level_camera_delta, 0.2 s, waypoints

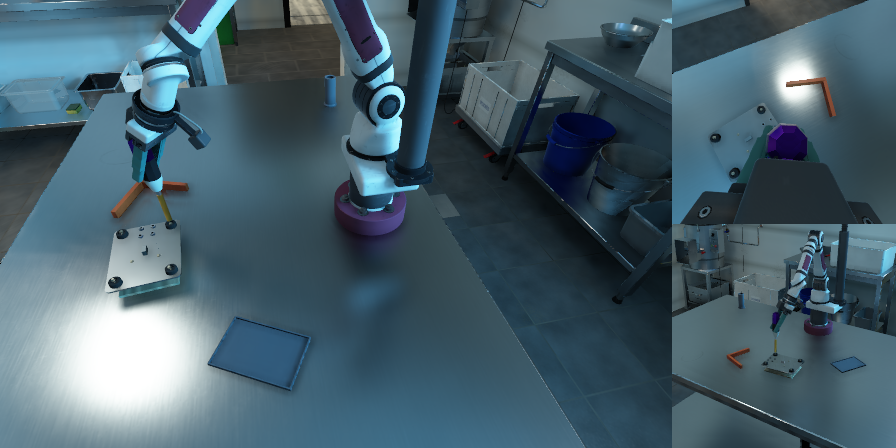R -365 405 588, -47 86 18, 35 0 94, 33. Camera 588, 0 68 73, 100 0 0

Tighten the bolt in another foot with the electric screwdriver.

R503492488500500500490
